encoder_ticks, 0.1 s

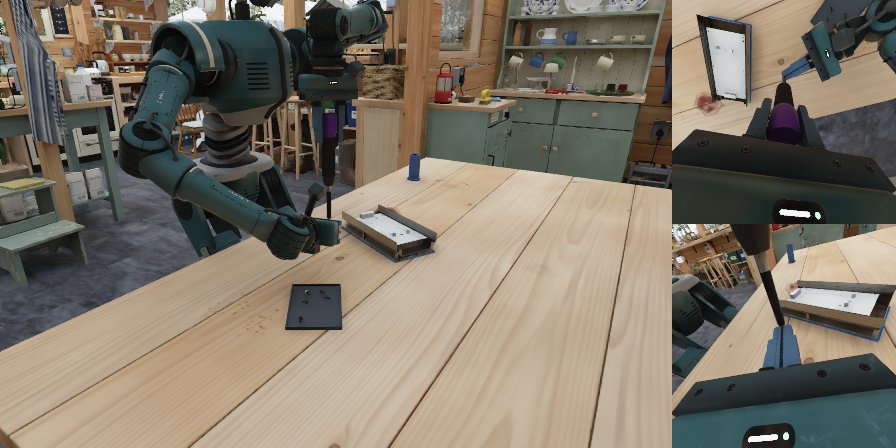R joints 49 50 -79 71 -27 76 -115, 411 -169 80, -25 94 -23, 97 26 0, 1. L joints 109 -15 -100 65 -67 85 47, 410 -160 273, 0 0 -100, -51 -86 0, 35. Torso joints 396. Base. Camera 939 -918 436, -52 77 -36, 83 56 0
2607,2614,1150,2860,1738,2917,736,1,3289,1874,906,2792,1290,3011,2586,35,396,0,0,2048

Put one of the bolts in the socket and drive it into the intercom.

2607,2614,1150,2860,1739,2917,736,0,3306,1872,883,2793,1318,2994,2852,0,396,0,0,2048
